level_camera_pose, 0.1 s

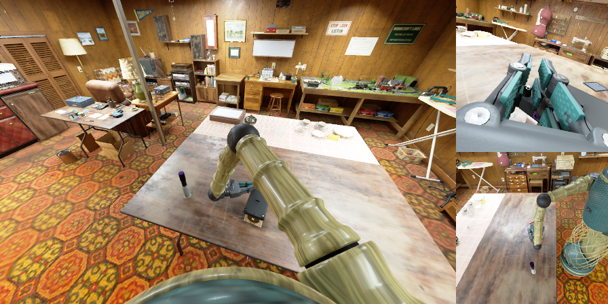R 149 752 589, 98 -3 22, 22 7 -97, 14. Camera 1661, 0 63 77, 100 0 0
R537688397598497522522507403014

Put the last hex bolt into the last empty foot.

R537687397
